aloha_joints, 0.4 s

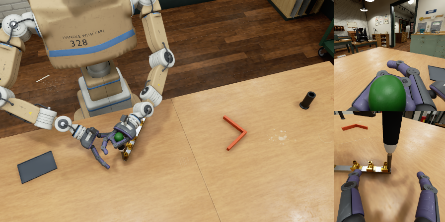R joints 58 36 -81 90 -12 -13 155, 543 -74 52, 59 66 -47, 75 -66 0, 126, tips 0 -75 146, 0 74 146. L joints 55 1 -57 53 -11 10 131, 611 -105 179, 56 -83 -1, -83 -56 0, 0, tips 0 2 139, 0 17 61. Torso joints 431. Base. Camera 1153 -101 1131, -54 24 -81, 39 92 1
[0.965, 0.015, -0.997, 0.930, -0.183, 0.174, 2.288, 0.00, 0.000, 0.002, 0.139, 0.000, 0.017, 0.061, 1.009, 0.624, -1.415, 1.571, -0.207, -0.225, 2.708, 1.00, 0.000, -0.075, 0.146, 0.000, 0.074, 0.146, 0.431, 0.000, 0.000, 0.000]

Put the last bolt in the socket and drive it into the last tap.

[0.954, 0.013, -0.997, 0.920, -0.173, 0.192, 2.281, 0.00, 0.000, -0.003, 0.138, -0.004, -0.012, 0.022, 1.009, 0.624, -1.415, 1.570, -0.207, -0.225, 2.708, 1.00, 0.000, -0.075, 0.146, 0.000, 0.074, 0.146, 0.430, 0.000, 0.000, 0.000]
